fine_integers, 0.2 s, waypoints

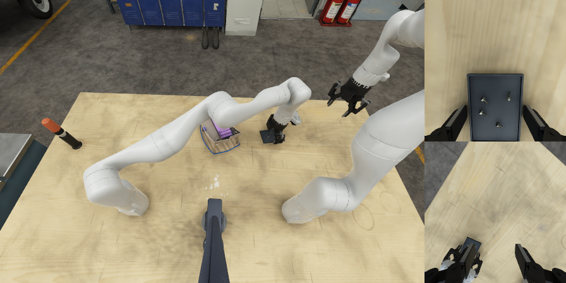R 431 -493 241, 0 0 -100, -80 -60 0, 64. L 435 -289 15, 1 0 -100, -98 -19 -1, 85. Camera -93 3 810, 51 2 -86, 5 -100 0
43070,-49286,24094,28100,-14018,-27,6439,43508,-28865,1486,-24117,19970,-137,8540

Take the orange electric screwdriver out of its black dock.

43067,-49185,23994,28099,-14020,-27,6439,43508,-28864,1686,-24112,19973,-146,8540
